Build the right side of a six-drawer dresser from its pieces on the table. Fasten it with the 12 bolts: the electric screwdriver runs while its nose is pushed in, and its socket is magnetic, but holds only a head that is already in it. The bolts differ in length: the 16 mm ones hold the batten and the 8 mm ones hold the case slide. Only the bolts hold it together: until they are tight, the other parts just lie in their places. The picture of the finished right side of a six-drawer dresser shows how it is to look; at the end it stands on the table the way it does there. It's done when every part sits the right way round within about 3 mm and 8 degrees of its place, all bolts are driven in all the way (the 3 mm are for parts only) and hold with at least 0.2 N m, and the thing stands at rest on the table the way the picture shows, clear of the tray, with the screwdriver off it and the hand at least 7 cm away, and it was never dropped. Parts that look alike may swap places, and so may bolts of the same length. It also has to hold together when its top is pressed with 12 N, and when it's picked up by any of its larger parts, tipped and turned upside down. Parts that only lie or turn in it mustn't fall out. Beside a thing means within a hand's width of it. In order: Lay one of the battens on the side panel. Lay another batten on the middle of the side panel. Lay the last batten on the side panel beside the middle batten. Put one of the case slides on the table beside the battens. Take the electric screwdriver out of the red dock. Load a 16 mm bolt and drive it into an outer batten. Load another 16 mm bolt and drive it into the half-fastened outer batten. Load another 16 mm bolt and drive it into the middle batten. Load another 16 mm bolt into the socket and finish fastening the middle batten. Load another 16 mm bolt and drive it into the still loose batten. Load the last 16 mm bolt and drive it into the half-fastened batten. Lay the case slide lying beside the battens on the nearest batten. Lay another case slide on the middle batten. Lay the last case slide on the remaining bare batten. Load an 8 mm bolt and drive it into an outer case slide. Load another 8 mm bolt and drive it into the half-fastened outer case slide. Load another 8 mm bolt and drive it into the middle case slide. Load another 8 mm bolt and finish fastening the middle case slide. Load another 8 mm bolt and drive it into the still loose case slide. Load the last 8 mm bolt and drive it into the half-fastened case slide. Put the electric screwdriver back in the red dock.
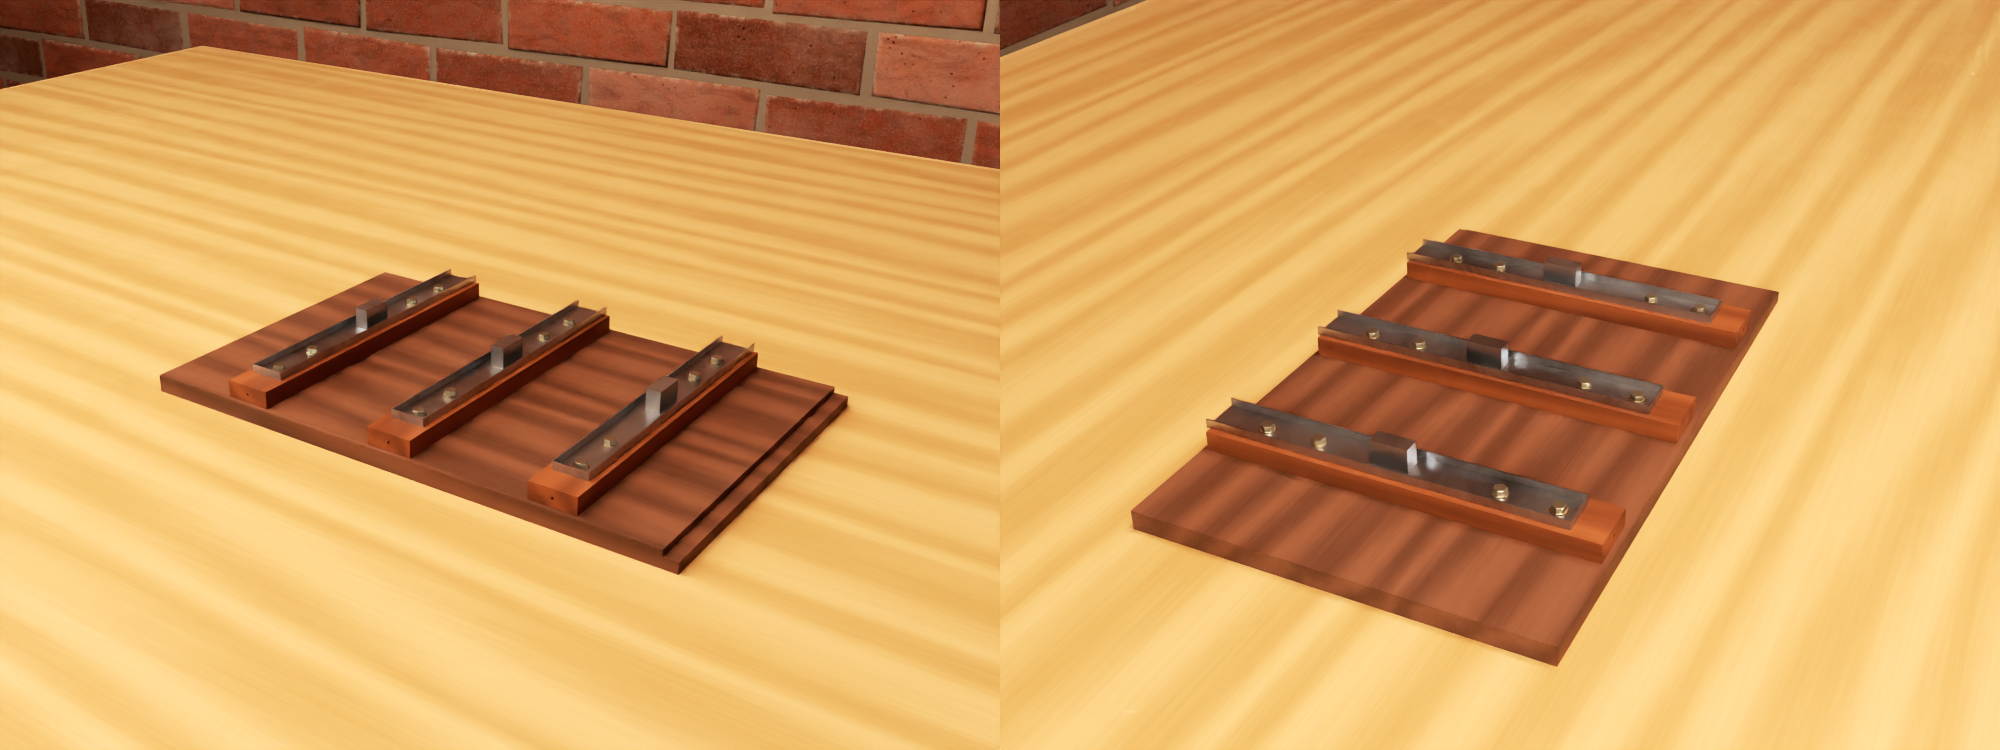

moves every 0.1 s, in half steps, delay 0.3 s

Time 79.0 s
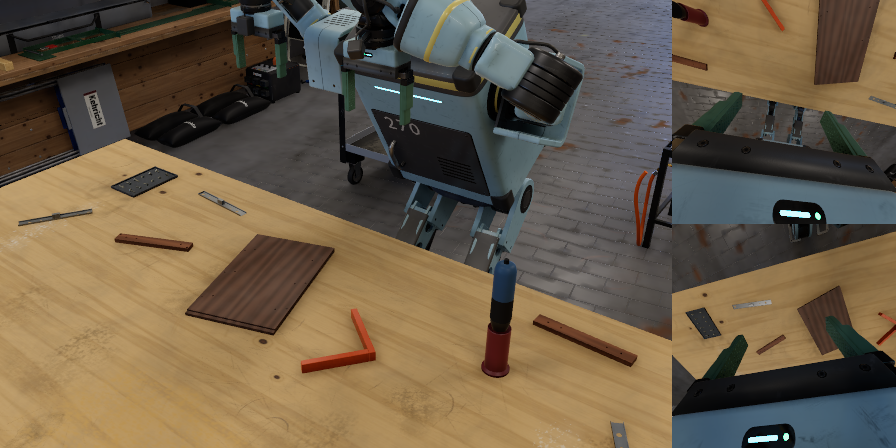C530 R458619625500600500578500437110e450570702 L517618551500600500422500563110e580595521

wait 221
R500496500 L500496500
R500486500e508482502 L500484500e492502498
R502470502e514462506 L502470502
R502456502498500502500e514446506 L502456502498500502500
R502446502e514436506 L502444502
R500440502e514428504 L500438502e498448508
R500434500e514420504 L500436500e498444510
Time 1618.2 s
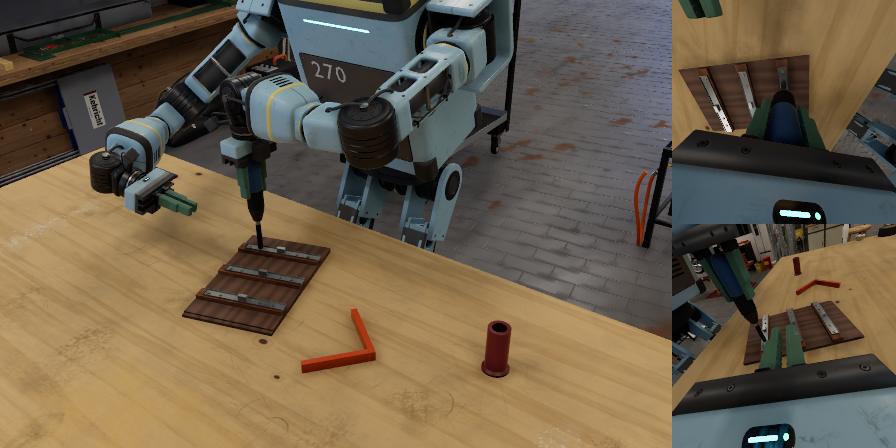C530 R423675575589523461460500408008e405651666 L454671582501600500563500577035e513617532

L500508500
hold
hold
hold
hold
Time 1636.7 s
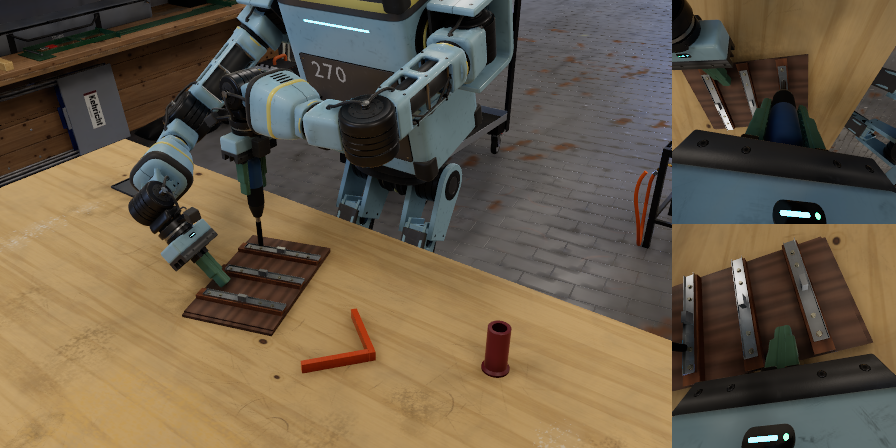C530 R441705549565570470459499409000e413650641 L455668582501600500563500577035e513616532

hold
hold
hold
hold
hold
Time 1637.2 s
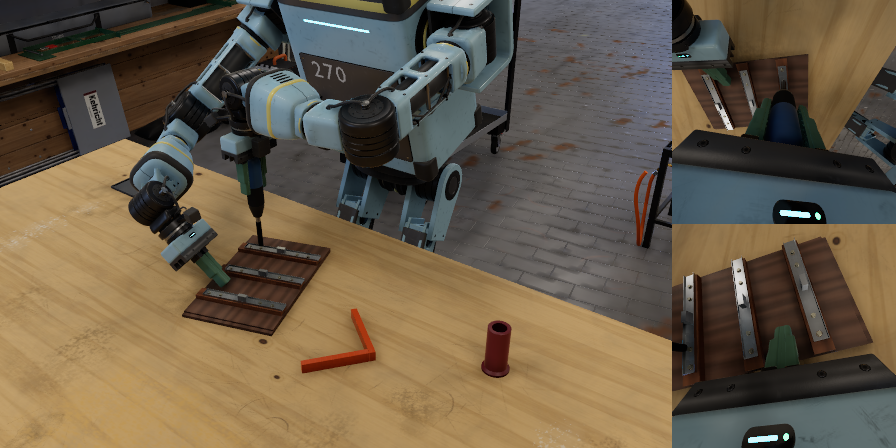C530 R441705549565570470459499409000e413650641 L455668582501600500563500577035e513616532

hold
hold
hold
hold
hold
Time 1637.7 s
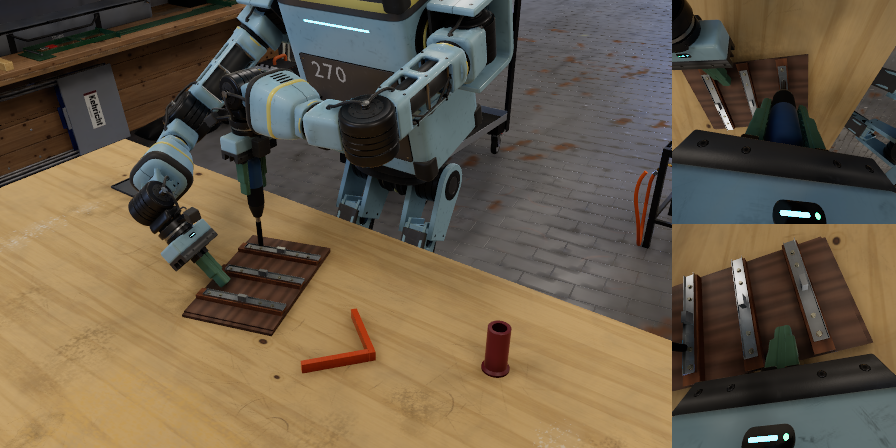C530 R441705549565570470459499409000e413650641 L455668582501600500563500577035e513616532

hold
hold
hold
hold
hold
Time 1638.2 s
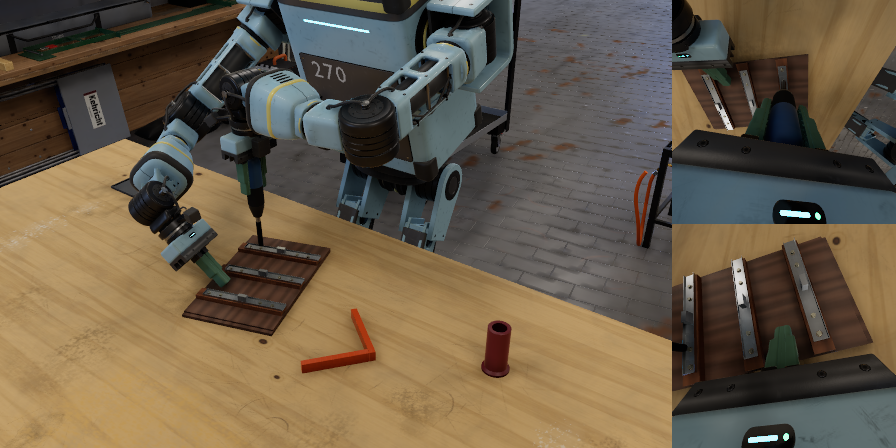C530 R441705549565570470459499409000e413650641 L455668582501600500563500577035e513616532

R500504504 L500490500
R500494504 L500478498
R496472506 L506466492
R490446506 L518458484
R478432510 L536460471
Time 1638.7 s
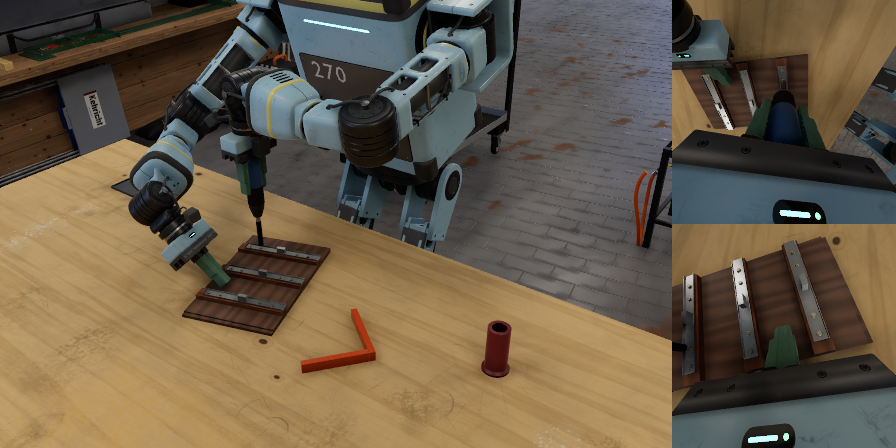C530 R441705549565570471459499409000e412650641 L455667582501600500563499577035e513615532

R466426515 L551468457
R452428521 L563478447
R440432525 L571482441
R436434525 L575486439
R440434525 L575490441
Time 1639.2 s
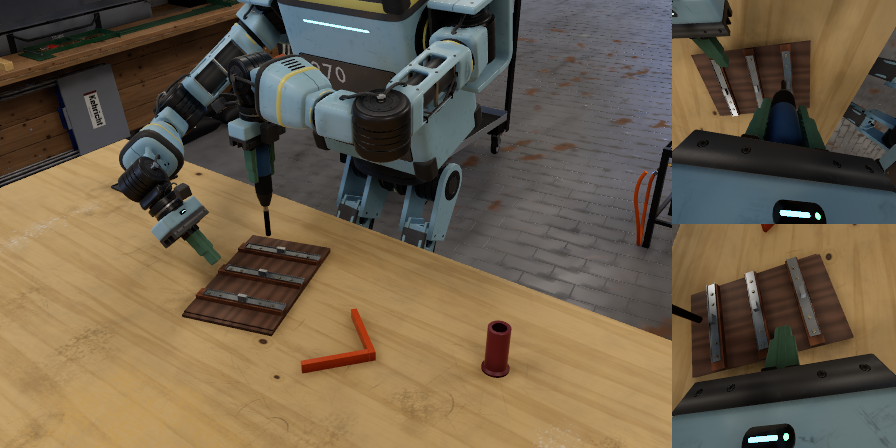C530 R435689553564571471459499409000e404644646 L463658574500600500563500577035e524611523

R446440523 L573490441e592486469
R452448521 L573488441
R466464515 L573486441
R476474508 L575486439
R490488504 L577488437
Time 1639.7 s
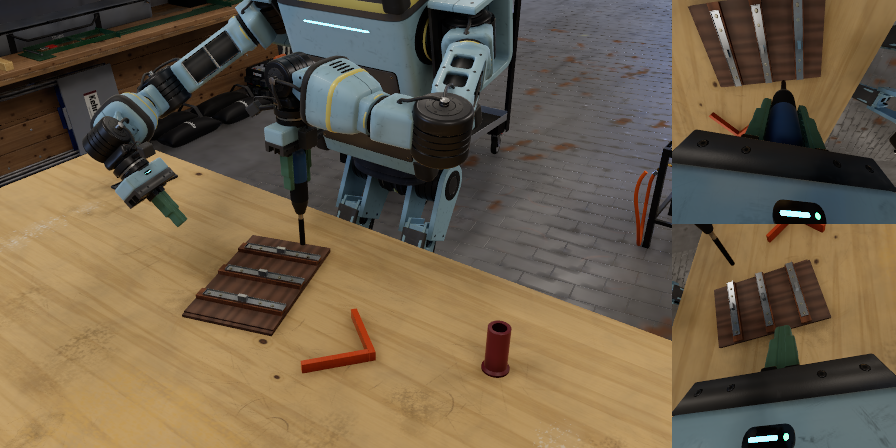C530 R418671560564571471459499409000e396636652 L483654557500600500563500577035e549609513

R498498502 L575490439
L573488439
L571488439
L573488439e594478521
L575488439
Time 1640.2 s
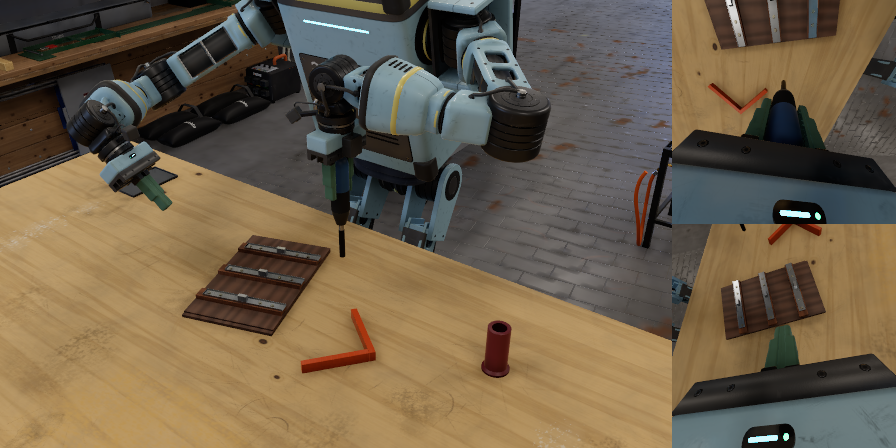C530 R414666561564571471459499409000e395634653 L503651540500600500563500577035e577606513

L575486439
L571486437
L573486437
L575486439
L575486437
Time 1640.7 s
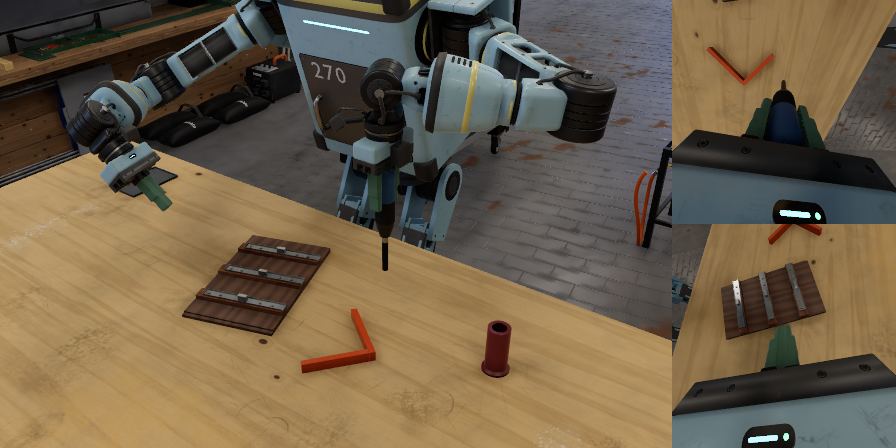C530 R414666561564571471459499409000e395634653 L523648522500600500563500577035e601601520

L573486435
L573486435
L573486439
L569488443
L561490449
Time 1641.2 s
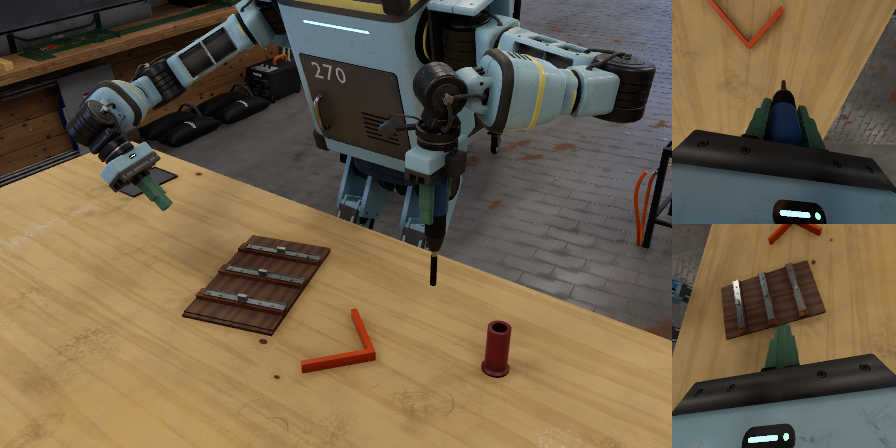C530 R414666561564571471459499409000e395634653 L543645505500600501563499577035e617598530

L547492461
L530494478
L514496490
hold
L500498500
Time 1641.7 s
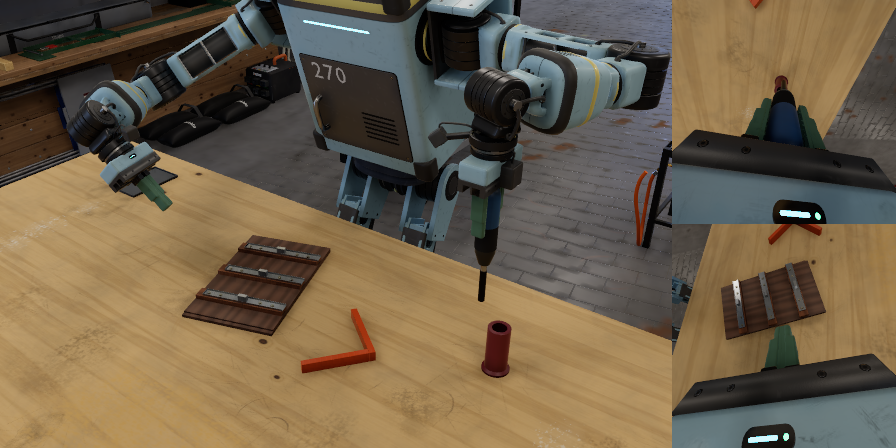C530 R414667561564571471459499409000e395634653 L558643491500600500563500577035e622596534

hold
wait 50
L502500498
L504502496
L510506494
L514510490
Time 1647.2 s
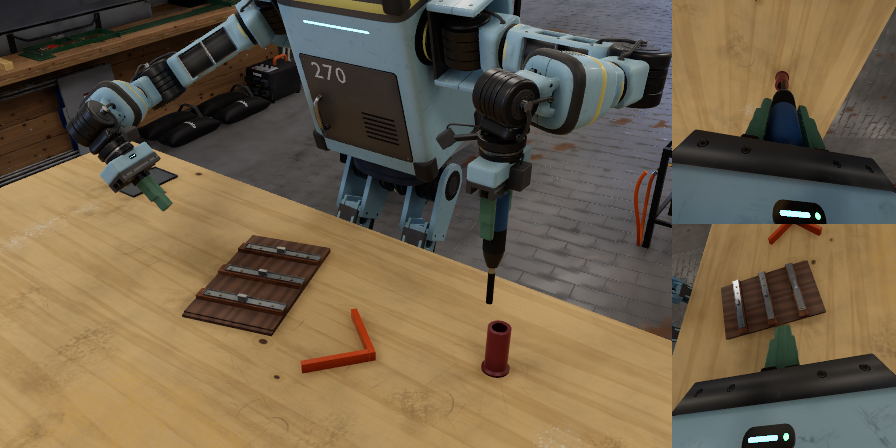C530 R414667561564571471459499409000e395634653 L560643490500600500563500577035e622596535

L514516488
L514520488
L512520490
L508514494
L504508498
